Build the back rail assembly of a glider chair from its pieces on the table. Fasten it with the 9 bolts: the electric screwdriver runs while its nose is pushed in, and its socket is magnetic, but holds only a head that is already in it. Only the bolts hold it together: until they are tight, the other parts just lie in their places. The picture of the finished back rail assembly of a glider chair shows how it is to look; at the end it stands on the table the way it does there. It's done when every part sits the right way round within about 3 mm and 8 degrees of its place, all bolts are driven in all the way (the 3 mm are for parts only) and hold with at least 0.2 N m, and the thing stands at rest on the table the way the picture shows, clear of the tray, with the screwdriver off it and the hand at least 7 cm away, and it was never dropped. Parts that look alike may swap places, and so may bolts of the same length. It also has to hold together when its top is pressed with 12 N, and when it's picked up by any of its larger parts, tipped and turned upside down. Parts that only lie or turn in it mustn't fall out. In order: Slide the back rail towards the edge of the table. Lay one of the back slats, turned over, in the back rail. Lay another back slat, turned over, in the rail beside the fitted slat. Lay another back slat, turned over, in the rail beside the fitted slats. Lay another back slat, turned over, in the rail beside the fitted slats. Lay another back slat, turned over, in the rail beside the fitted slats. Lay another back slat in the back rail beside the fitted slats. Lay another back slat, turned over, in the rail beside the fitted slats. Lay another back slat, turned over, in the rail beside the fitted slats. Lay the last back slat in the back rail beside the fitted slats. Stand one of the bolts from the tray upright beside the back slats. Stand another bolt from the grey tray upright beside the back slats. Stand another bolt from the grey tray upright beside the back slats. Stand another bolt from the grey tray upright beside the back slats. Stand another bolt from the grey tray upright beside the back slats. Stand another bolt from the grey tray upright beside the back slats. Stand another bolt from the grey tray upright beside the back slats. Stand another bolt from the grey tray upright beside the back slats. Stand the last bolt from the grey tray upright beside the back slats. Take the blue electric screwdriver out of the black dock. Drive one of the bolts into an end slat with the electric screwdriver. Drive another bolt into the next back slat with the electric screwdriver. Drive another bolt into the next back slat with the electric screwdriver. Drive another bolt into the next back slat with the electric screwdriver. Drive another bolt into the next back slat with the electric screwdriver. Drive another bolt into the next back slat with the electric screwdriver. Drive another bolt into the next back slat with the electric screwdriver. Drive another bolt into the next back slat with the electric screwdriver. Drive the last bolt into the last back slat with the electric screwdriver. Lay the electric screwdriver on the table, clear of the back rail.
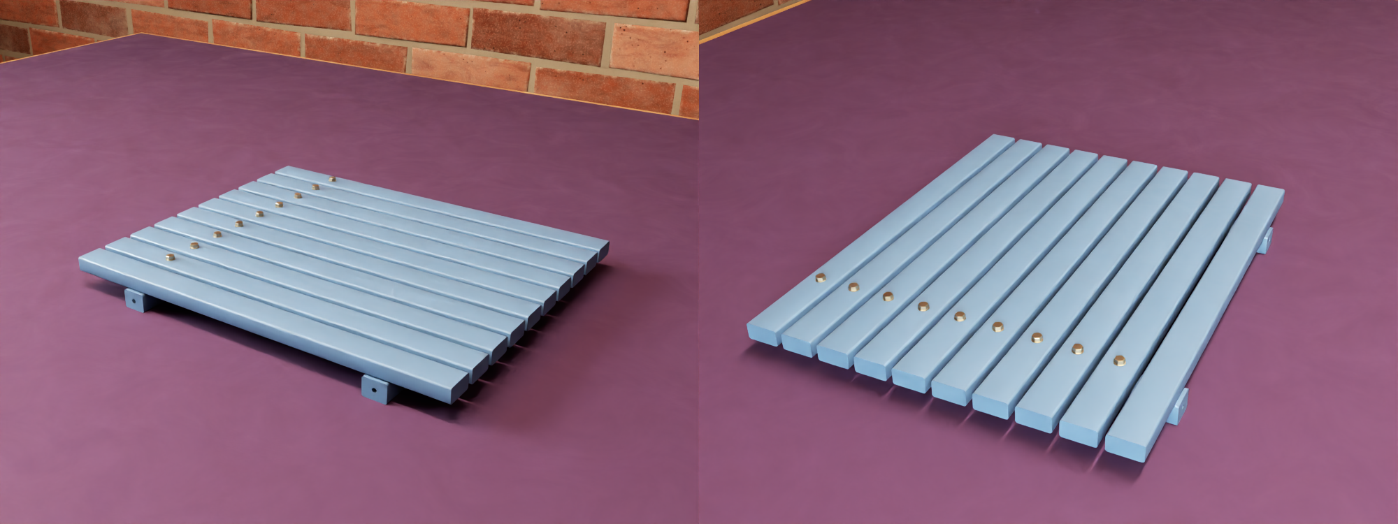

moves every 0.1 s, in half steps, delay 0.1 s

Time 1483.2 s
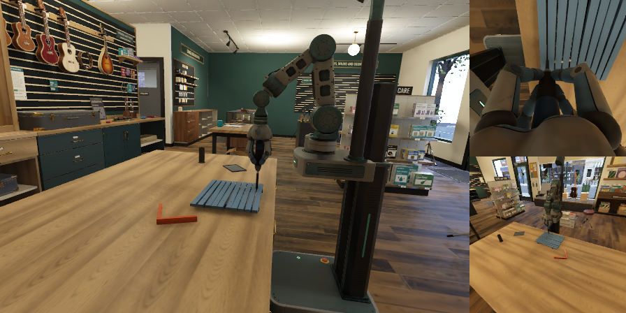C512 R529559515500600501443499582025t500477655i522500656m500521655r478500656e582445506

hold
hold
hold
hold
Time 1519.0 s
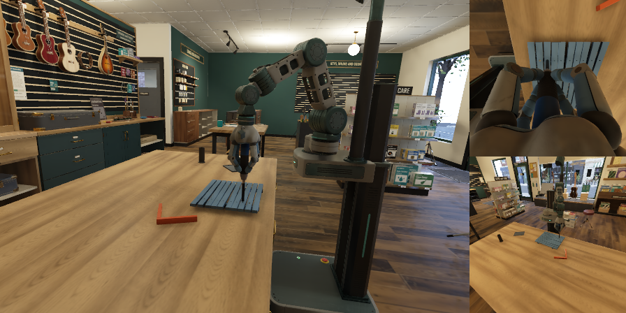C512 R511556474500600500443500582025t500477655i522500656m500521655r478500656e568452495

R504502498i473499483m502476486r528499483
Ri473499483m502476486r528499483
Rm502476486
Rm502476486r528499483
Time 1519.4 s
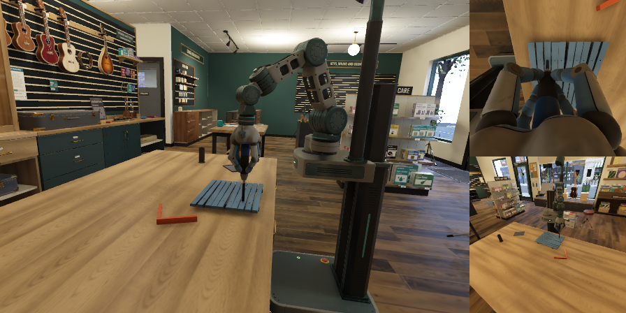C512 R511556474500600500444500583025t500477655i522500656m500521655r478500656e568452495

R500504500i473499483m502476486r528499483
Rm502476486r528499483
R500506500m502476486r528499483
R500508500m502476486r528499483
R500508500i473499483m502476486r528499483
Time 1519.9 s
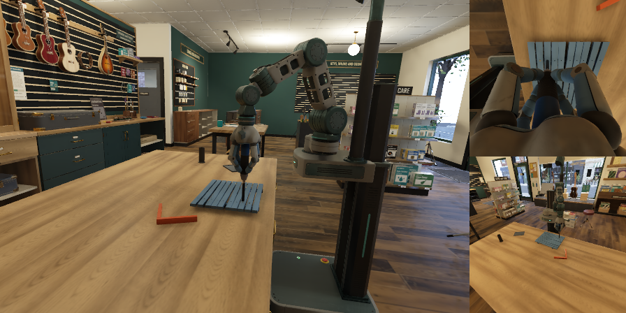C512 R511557474500600500444500583025t500477655i522500656m500521655r478500656e568452494

R501508502i473499483m502476486r528499483
Ri473499483m502476486r528499483
R500506500i473499483m502476486
R500508500i473499483m502476486
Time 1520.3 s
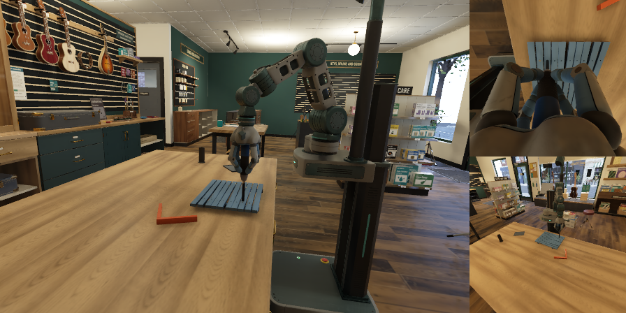C512 R511557474500600500443500582025t500477655i522500656m500521655r478500656e568452495

Ri473499483m502476486r528499483
Ri473499483m502476486r528499483
R499506498i473499483m502476486r528499483
Rm502476486r528499483
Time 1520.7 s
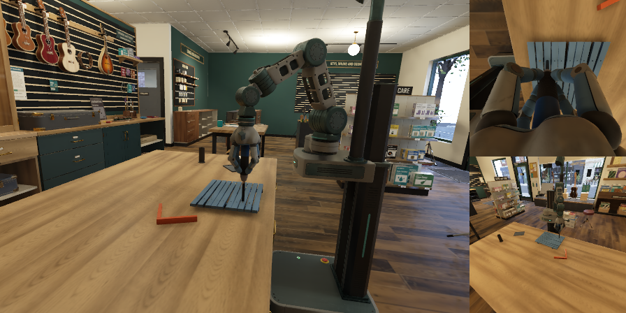C512 R511558474500600500443500582025t500477655i521500656m500521655r478500656e567452494

Rm502476486r528499483
Rm502476486
Rm502476486
R500508500m502476486
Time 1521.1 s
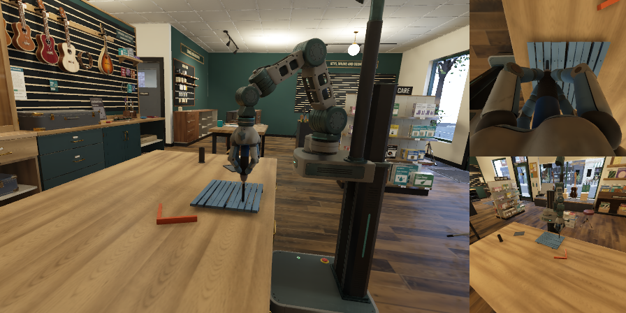C512 R511558474500600500443500582025t500477655i521500656m500521655r478500656e567452494

Rm502476486
Rm502476486
R502506499m502476486
Rm502476486
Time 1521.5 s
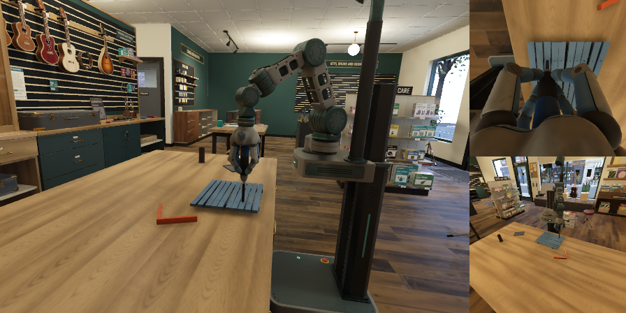C512 R511558474500600500443500582025t500477655i521500656m500521655r478500656e567452494

Rm502476486
Rm502476486
R500508500m502476486
Rm502476486
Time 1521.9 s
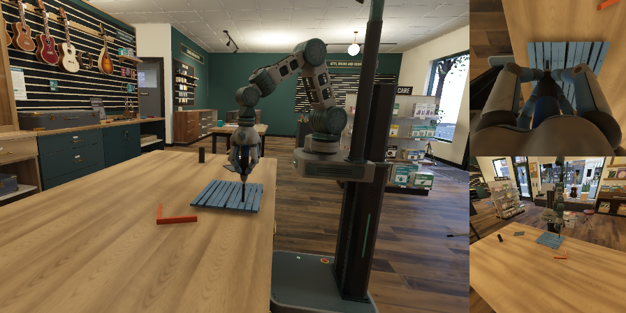C512 R511558474500600500443500582025t500477655i521500656m500521655r478500656e567452494

Rm502476486
Rm502476486
Rm502476486
R502506499m502476486
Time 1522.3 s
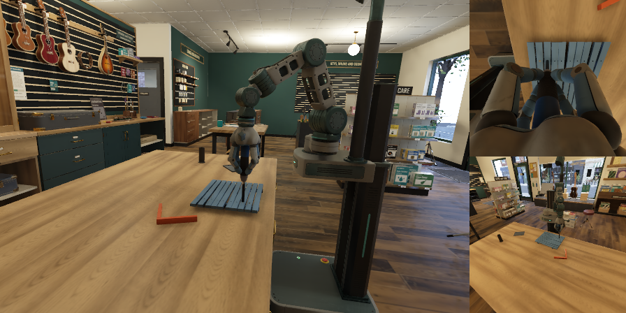C512 R511558474500600500443500582025t500477655i521500656m500521655r478500656e567452494

R502508499m502476486
Rm502476486
Rm502476486
Rm502476486
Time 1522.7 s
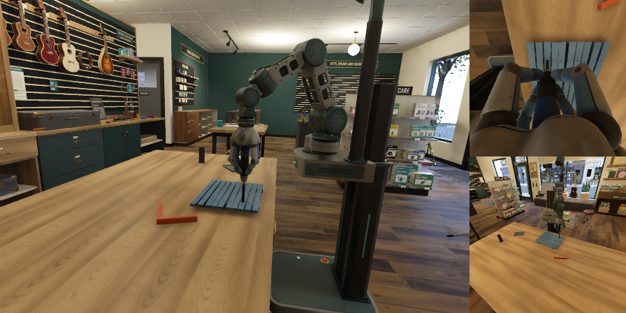C512 R511558474500600500443500583025t500477655i521500656m500521655r478500656e567452494

Rm502476486
R500508500m502476486
Rm502476486
Rm502476486
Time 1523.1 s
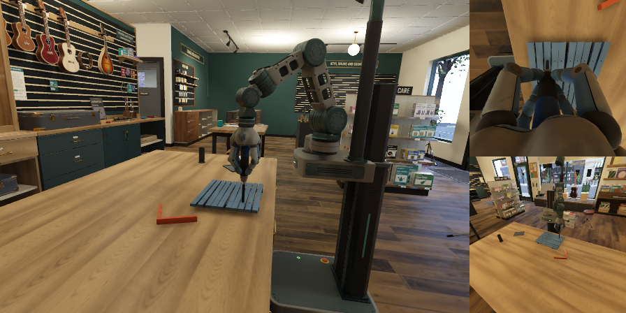C512 R511558474500600500443500582025t500477655i521500656m500521655r478500656e567452494

Rm502476486
Rm502476486
Rm502476486
Rm502476486
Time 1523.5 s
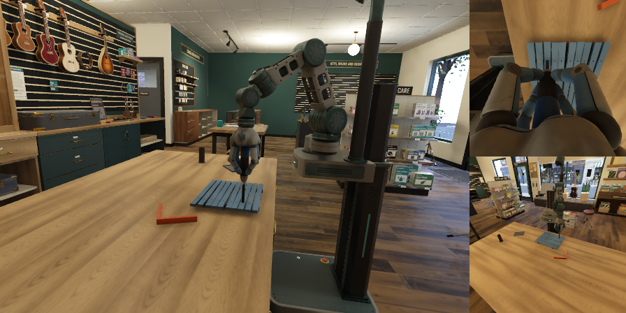C512 R511558474500600500443500582025t500477655i521500656m500521655r478500656e567452494

R500508500m502476486
Rm502476486
Rm502476486
Rm502476486
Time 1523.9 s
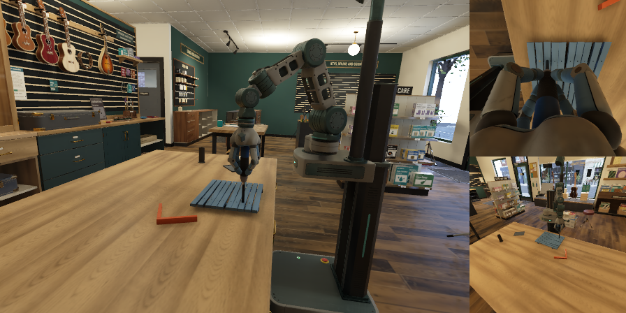C512 R511559474500600500443500582025t500477655i521500656m500521655r478500656e567452494

Rm502476486
R502508499m502476486
Rm502476486
Rm502476486
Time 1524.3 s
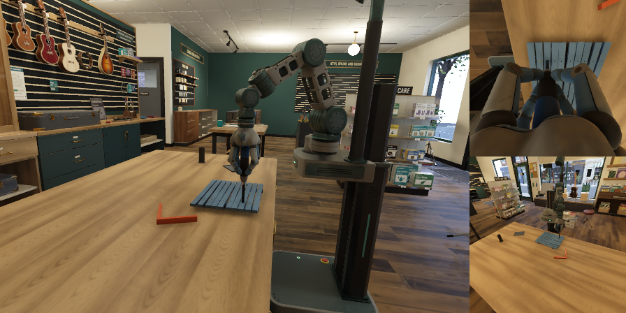C512 R511559474500600500443500582025t500477655i521500656m500521655r478500656e567452494

Rm502476486
Rm502476486
R500508500m502476486
Rm502476486
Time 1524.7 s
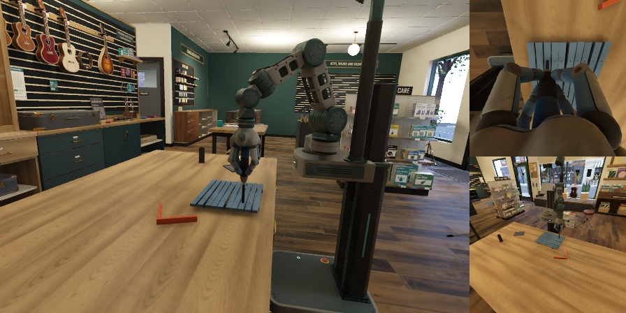C512 R511559474500600500443500582025t500477655i521500656m500521655r478500656e567452494

Rm502476486
Rm502476486
Rm502476486
Rm502476486
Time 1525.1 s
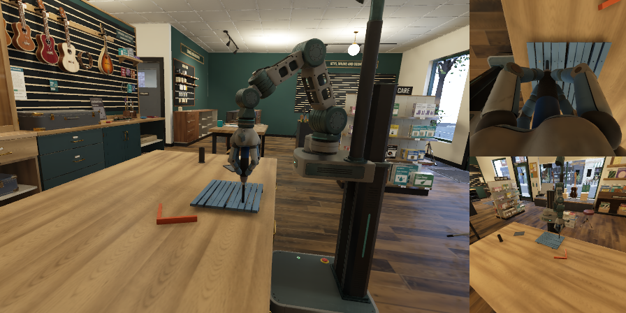C512 R511559474500600500443500582025t500477655i522500656m500521655r478500656e567452494

Rm502476486
Rm502476486
Rm502476486
R500504500m502476486
R500500500m502476486
R500492500m502476486
R501484502m502476486
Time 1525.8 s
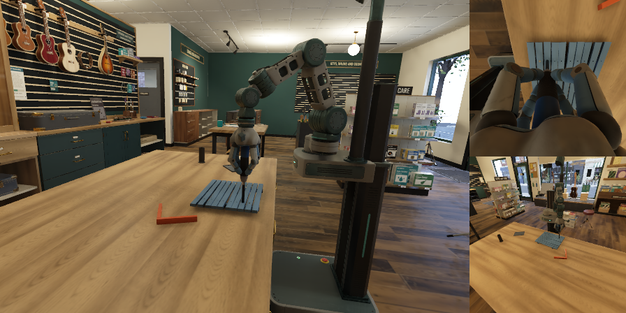C512 R511558474500600500443500582025t500477655i522500656m500521655r478500656e567452495

R503476512m502476486
R506470530m502476486
R512480558m502476486
R517488580m502476486
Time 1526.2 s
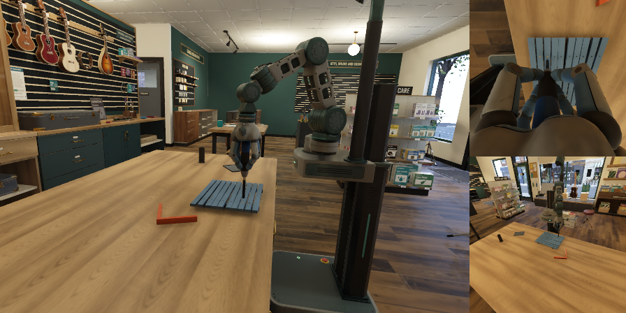C512 R513554481500600500443500582025t500477655i522500656m500521655r478500656e571450498

R517492591m502476486
R518492593m502476486
R518496593m502476486e522496521
R519498592m502476486
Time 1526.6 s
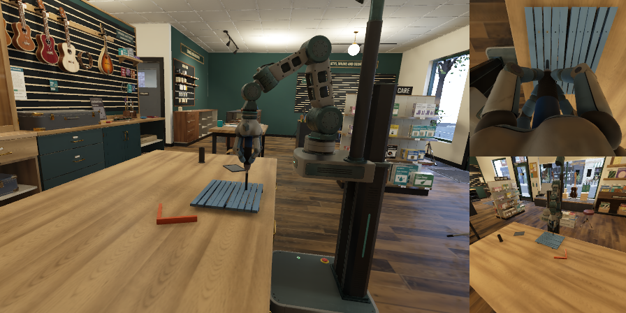C512 R516553500500600499443501582025t500477655i522500656m500521655r478500656e576447504

R521498591m502476486
R516498584m502476486
R511504561m502476486
R506510534m502476486
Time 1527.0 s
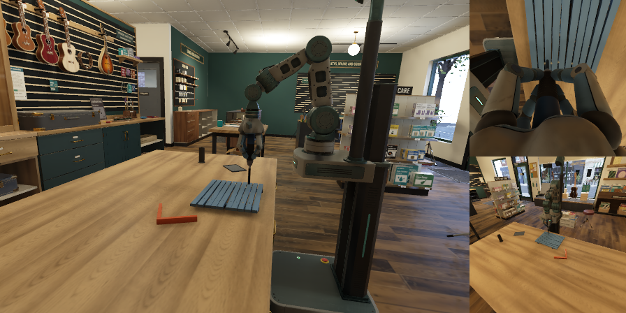C512 R520553517500600499443501582025t500477655i522500656m500521655r478500656e578446508

R503512512m502476486
R499508503m502476486
Rm502476486
R500500500m502476486
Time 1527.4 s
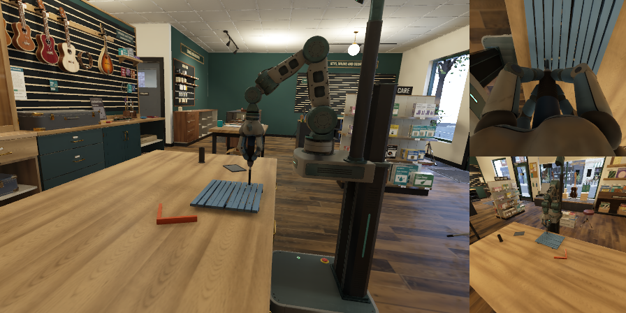C512 R520555519500600500443500582025t500477655i522500656m500521655r478500656e577447508

Rm502476486
Rm502476486
Rm502476486
Rm502476486
Rm502476486
Rm502476486
Rm502476486
Rm502476486
Rm502476486
Rm502476486
Rm502476486
Rm502476486
Rm502476486
Rm502476486
Rm502476486
Rm502476486
Rm502476486
R502498499m502476486
R506502498m502476486
R511506495m502476486
R511506495m502476486
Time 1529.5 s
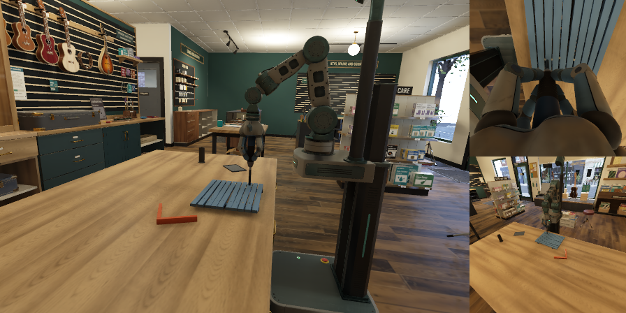C512 R521556518500600500443500582025t500477655i522500656m500521655r478500656e577447508

R509506496m502476486
R506508498m502476486
R502508499m502476486
R500506500m502476486
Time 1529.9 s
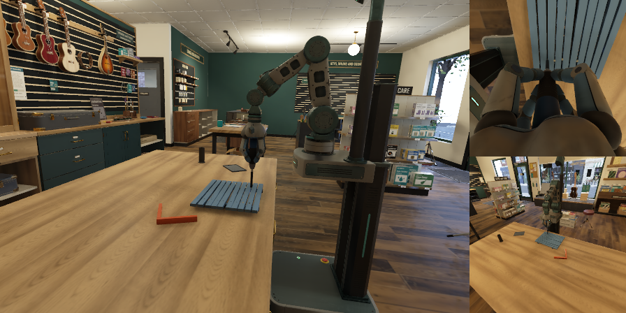C512 R522558517500600500444500583025t500477655i522500656m500521655r478500656e577447508

R500508500m502476486
R500510500m502476486
R500510500m502476486
Rm502476486
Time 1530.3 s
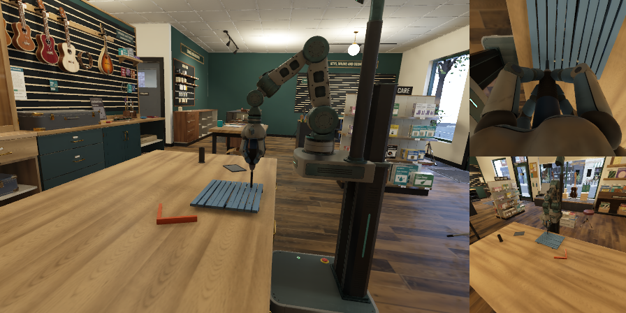C512 R522559517500600500443500582025t500477655i522500656m500521655r478500656e576447508

Rm502476486
Rm502476486
Rm502476486
Rm502476486
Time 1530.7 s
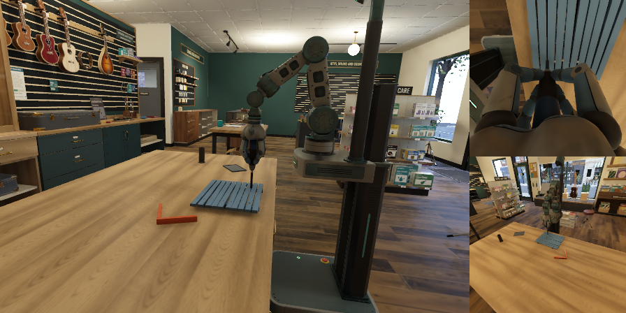C512 R522559517500600499443500582025t500477655i522500656m500521655r478500656e576447508

Rm502476486
Rm502476486
Rm502476486
R500502500m502476486
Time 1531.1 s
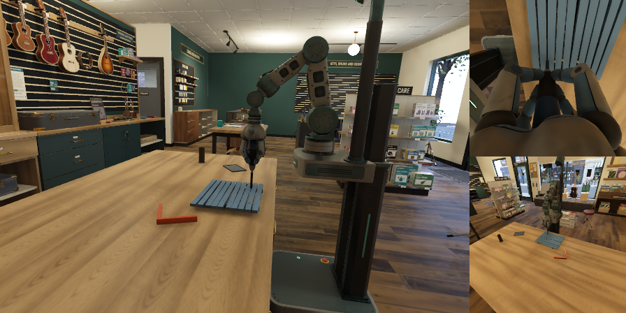C512 R522559517500600499443501582025t500477655i522500656m500521655r478500656e576447508

R500496500m502476486
R500488500m502476486
R500478500m502476486
R498468494m502476486
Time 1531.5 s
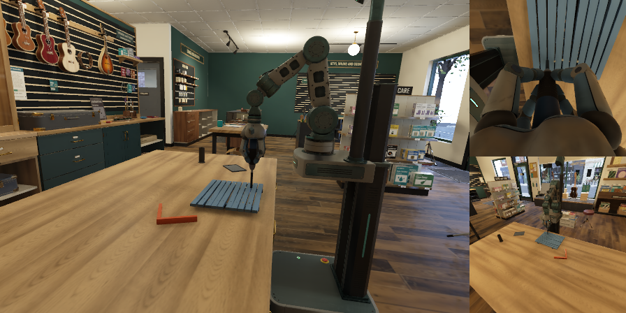C512 R522557517500600499443501582025t500477655i522500656m500521655r478500656e578447508

R492468477m502476486
R480476454m502476486
R470484430m502476486
R463488413m502476486
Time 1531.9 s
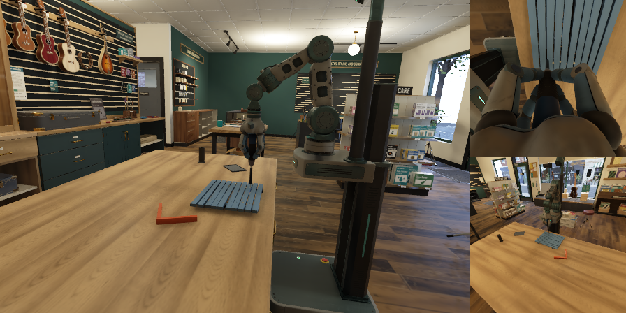C512 R519552510500600500444500583025t500477655i522500656m500521655r478500656e579447506

R461490408m502476487
R460490406m502476487
R461488408m502476486
R464490415m502476486
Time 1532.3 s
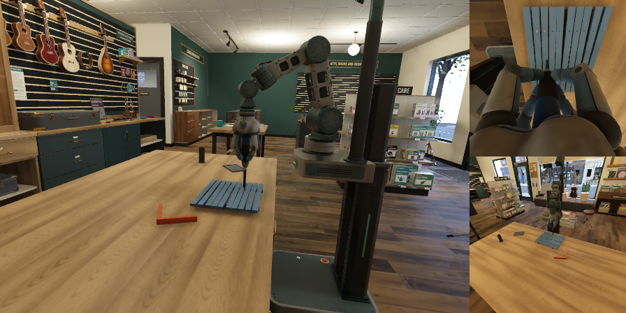C512 R511550491501600500444500583025t500477655i522500656m500521656r478500656e571449501

R471494427m502476486
R478500444m502476486
R488504471m502476486
R496504491m502476486
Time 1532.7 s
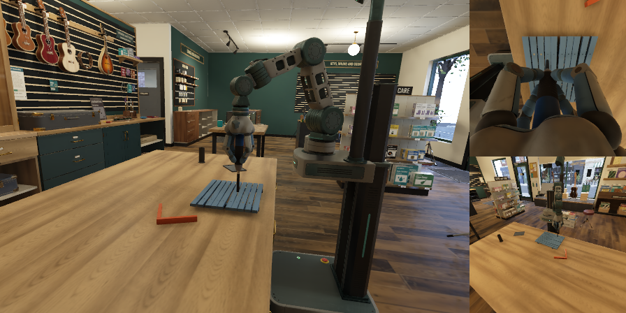C512 R505549476500600500443500583025t500477655i522500656m500521656r478500656e566451496

Rm502476486
Rm502476486
Rm502476486
Rm502476486
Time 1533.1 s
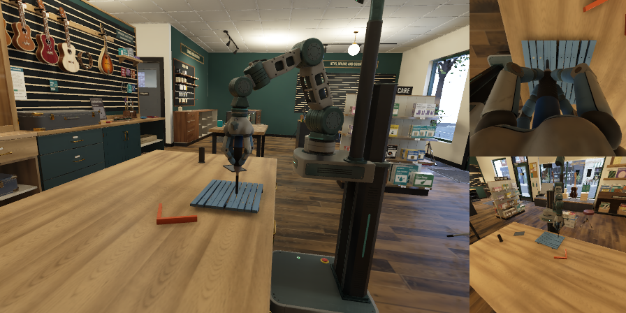C512 R505550476500600500444500583025t500477655i522500656m500521656r478500656e566451496

Rm502476486
Rm502476486
Rm502476486
Rm502476486
Ri472500483m502476486
Rm502476486
Rm503476486
Rm503476486
Rm503476486
